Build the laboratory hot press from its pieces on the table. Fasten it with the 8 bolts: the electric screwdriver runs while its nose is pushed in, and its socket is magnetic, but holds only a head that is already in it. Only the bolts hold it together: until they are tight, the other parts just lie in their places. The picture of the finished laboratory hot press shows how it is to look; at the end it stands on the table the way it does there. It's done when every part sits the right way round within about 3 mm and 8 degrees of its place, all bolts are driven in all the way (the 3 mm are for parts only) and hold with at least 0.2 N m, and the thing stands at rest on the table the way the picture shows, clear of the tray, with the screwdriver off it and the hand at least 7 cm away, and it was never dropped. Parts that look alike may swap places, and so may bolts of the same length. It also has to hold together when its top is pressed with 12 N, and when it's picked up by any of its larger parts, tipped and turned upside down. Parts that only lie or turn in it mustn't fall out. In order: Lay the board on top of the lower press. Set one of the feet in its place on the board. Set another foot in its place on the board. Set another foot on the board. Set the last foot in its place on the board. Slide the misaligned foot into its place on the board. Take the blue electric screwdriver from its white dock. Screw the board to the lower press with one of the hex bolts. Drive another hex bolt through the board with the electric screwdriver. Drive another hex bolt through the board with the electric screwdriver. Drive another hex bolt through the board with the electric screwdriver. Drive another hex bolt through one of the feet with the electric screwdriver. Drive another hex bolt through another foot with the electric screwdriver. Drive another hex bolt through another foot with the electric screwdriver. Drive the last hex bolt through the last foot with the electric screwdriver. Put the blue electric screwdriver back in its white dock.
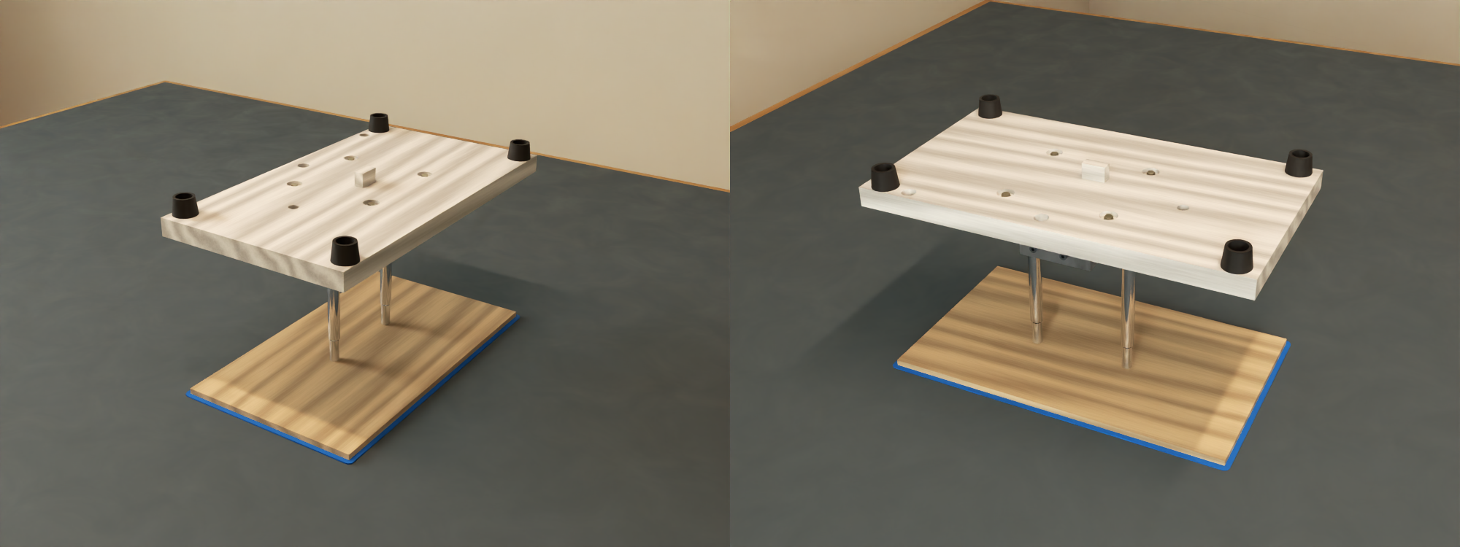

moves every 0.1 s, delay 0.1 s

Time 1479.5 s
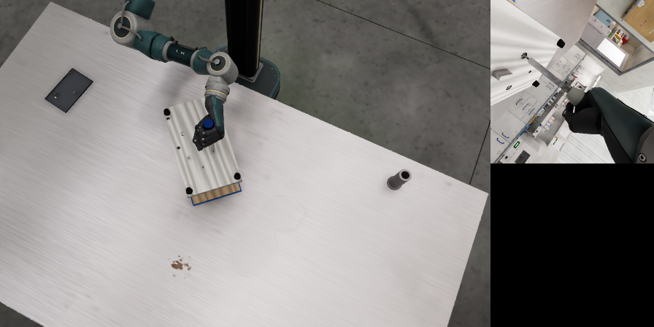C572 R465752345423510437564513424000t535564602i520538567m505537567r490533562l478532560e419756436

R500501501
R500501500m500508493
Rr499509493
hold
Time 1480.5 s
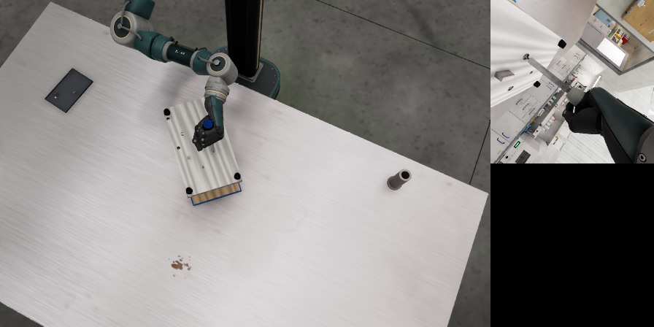C572 R465753345423509437564513424000t535564602i520538567m506537567r490533563l478532560e422762438

hold
hold
hold
hold
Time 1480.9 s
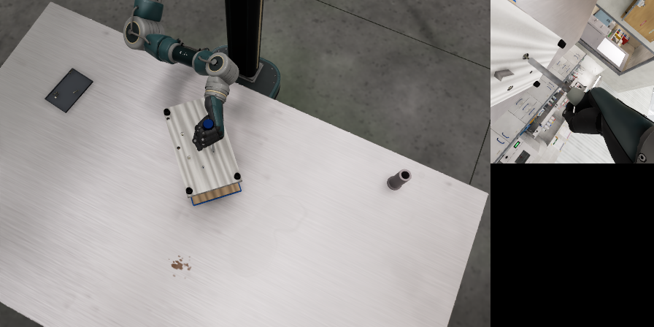C572 R465753345423510437564513424000t535564602i520538567m506537567r490533563l478532560e425767440

Rr500508492
hold
Rm500507493
hold
hold
hold
Rr499508492
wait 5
Rr498509493l499510490
Rm499508493
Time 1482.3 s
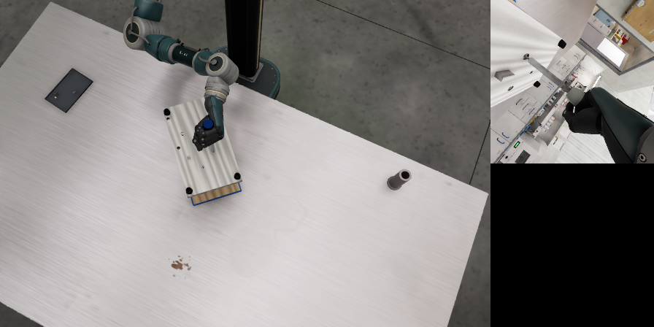C572 R465753345423510437564513424000t535564602i520538567m506537567r491533562l478532560e425767440

hold
hold
Rl500510489
Rr499508492
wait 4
Rm500508493
hold
Rr500508492
hold
hold
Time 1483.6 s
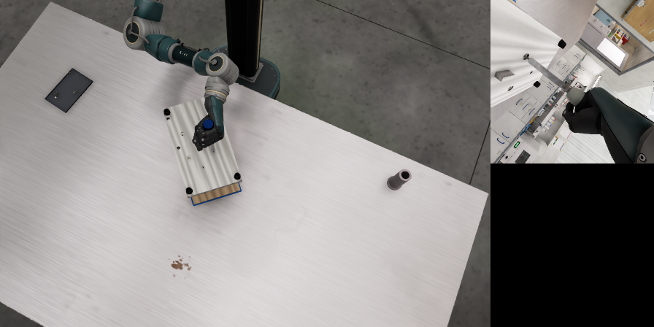C572 R465753345423510437564513424000t535564602i520538567m505537567r491533563l478532560e425767440

hold
Rl499510488
hold
Rm500508493
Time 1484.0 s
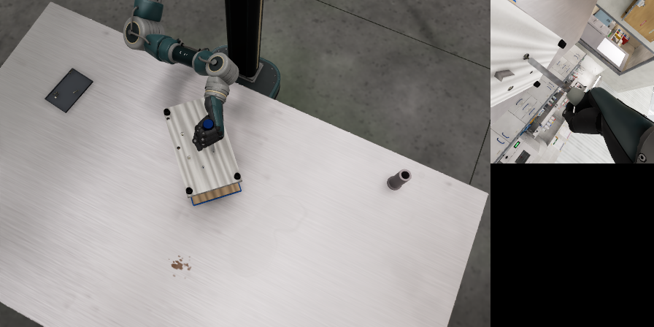C572 R465753345423510437564513424000t535564602i520538567m505537567r491533562l478532560e425767440

hold
hold
Rr499508492
hold
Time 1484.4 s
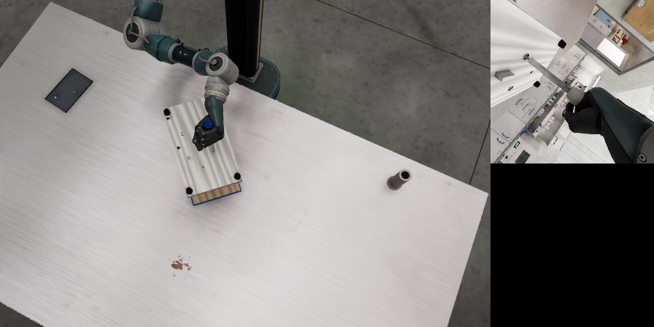C572 R465753345423510437564513424000t535564602i520538567m505537567r491533562l478532559e425767440

R501501501l500510489
R501504501
R501506501
R500506501500500500500
R500506501i500507490
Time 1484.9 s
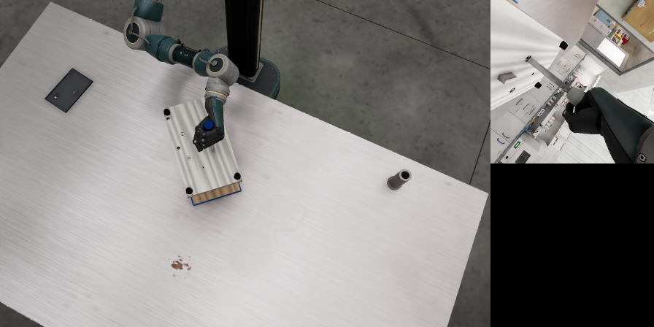C572 R465755345423509437564513424000t535564602i520538567m505537567r491533562l478532559e425767441

R500506501500500501500r498509493
hold
R501505500
R500506500
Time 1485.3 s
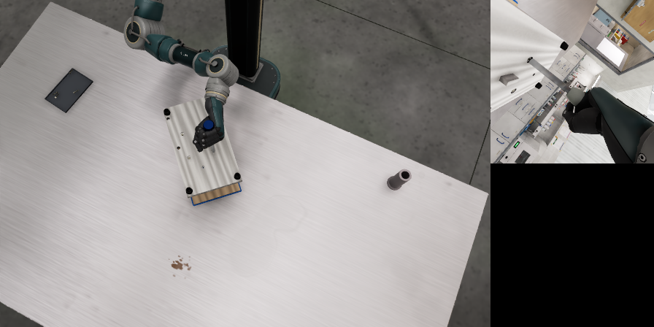C572 R465755345423509437564512424000t535564602i520538567m505537567r490533563l478532560e425768441

hold
Rr499508492
hold
R501505501
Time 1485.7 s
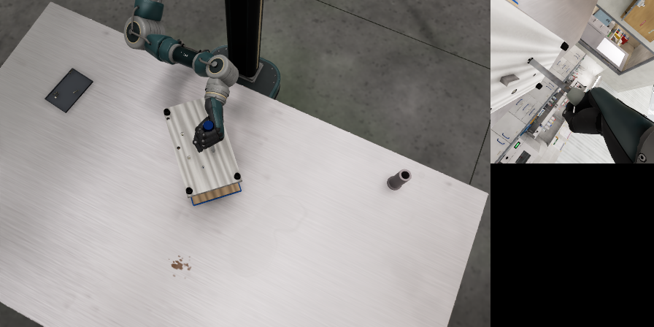C572 R465756345423510437564513424000t535564602i520538567m505537567r490533563l478532560e425768441

Rr500509493
R501505501
hold
R501506501
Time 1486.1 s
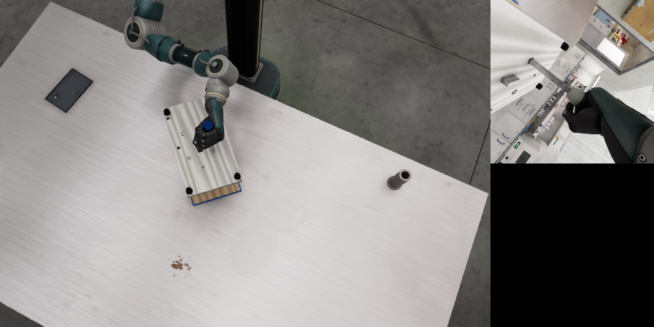C572 R465756345423510437564513424000t535564602i520538567m505537567r491533563l478532560e425768441

hold
Ri501506490r499508492
hold
hold
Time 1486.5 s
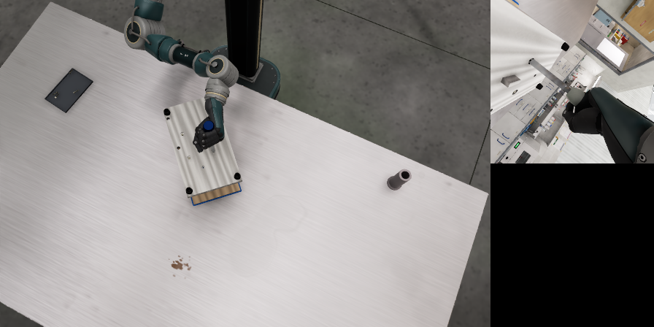C572 R465756345423509437564513424000t535564602i520538567m505537567r491533563l478532560e425768441

hold
R500506501
hold
R501505501
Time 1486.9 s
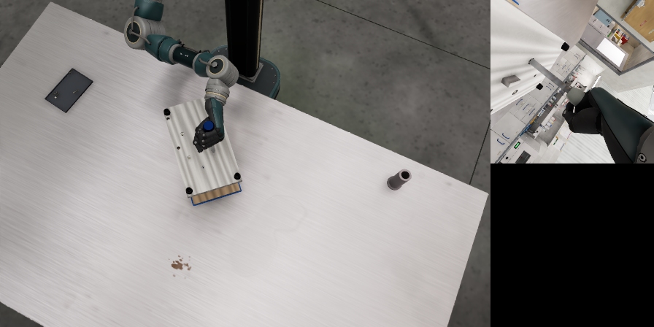C572 R465756345423510437564512424000t535564602i520538567m505537567r491533562l478532559e425768442

R501505501
hold
R501506501
hold
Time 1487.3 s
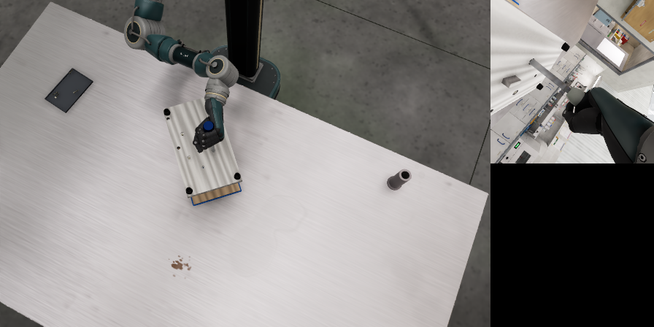C572 R465756345423510437564513424000t535564602i520538567m505537567r491533562l478532559e425768442

hold
hold
hold
hold
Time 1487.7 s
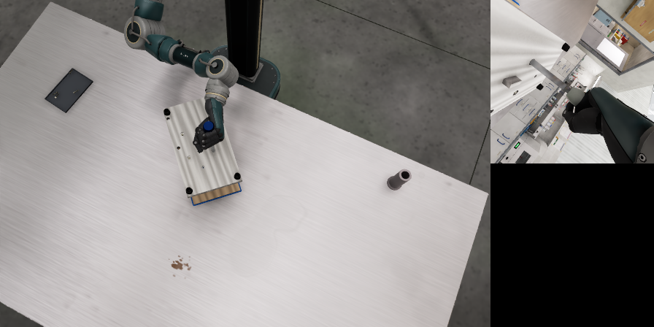C572 R465757345423510437564513424000t535564602i520538567m505537567r491533562l478532559e425768442

hold
R501506501
hold
hold
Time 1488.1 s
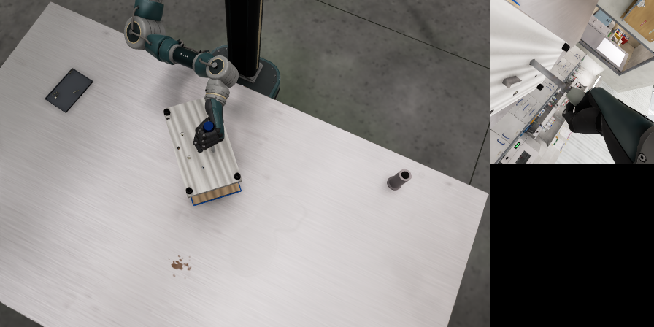C572 R465757345423510437564513424000t535564602i520538567m505537567r491533562l478532559e425768442

hold
hold
Rm501508493
Ri501507491
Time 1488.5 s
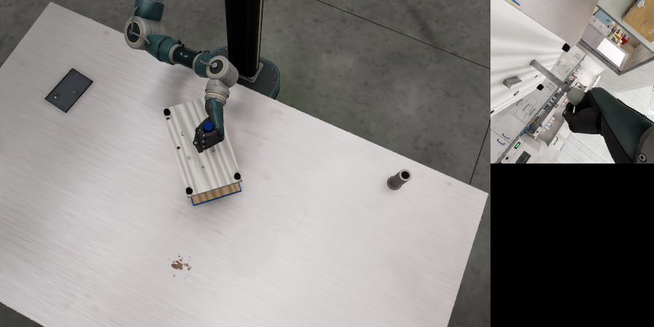C572 R465757345423510437564513424000t535564602i520538567m505537567r491533562l478532559e425768442

hold
R501506501
hold
Rm500508494
